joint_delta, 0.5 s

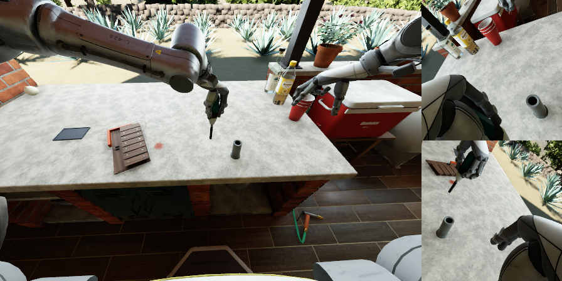R joints 121 101 -112 118 123 -52 -19, 539 -379 280, 0 0 -100, 64 77 0, 104, tips 9 -10 133, 26 112 135, 7 112 136, -11 43 71. L joints 111 48 -93 120 84 -51 52, 563 -37 245, -6 12 -99, -65 75 12, 24, tips 15 -30 134, 25 -67 135, 7 -73 136, -11 -63 132. Torso joints 610. Base. Camera 136 -6 549, 69 -3 -72, -4 -100 0

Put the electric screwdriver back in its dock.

R500500500502499501502499t500500501i500500500m500500500r500500499 L488390510461374538579485t495474492i499513496m500515494r500500500 B500500500
